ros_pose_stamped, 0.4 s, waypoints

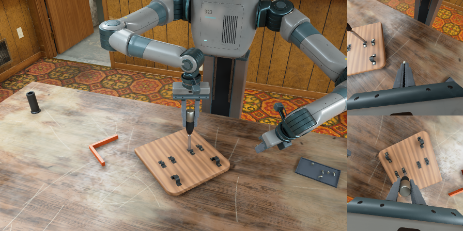R 566 -6 162, -1 -1 -100, 33 -95 1, 31. L 543 263 83, -38 -39 -84, -72 69 1, 3. Base. Camera 1486 259 857, -77 -28 -57, -33 94 -1
right_pose: {position: {x: 0.5664, y: -0.0063, z: 0.1619}, orientation: {x: 0.986, y: 0.165, z: -0.004, w: 0.004}}
right_gripper: {position: 0.0314}
left_pose: {position: {x: 0.5428, y: 0.2632, z: 0.0834}, orientation: {x: 0.377, y: -0.881, z: 0.109, w: 0.263}}
left_gripper: {position: 0.0027}
base: {forward: 0.0000, left: 0.0000, turn_left: 0.000}

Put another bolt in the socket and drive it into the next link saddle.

right_pose: {position: {x: 0.5667, y: -0.0065, z: 0.1579}, orientation: {x: 0.986, y: 0.165, z: -0.003, w: 0.003}}
right_gripper: {position: 0.0220}
left_pose: {position: {x: 0.5431, y: 0.2384, z: 0.0808}, orientation: {x: 0.601, y: -0.698, z: 0.253, w: 0.295}}
left_gripper: {position: 0.0004}
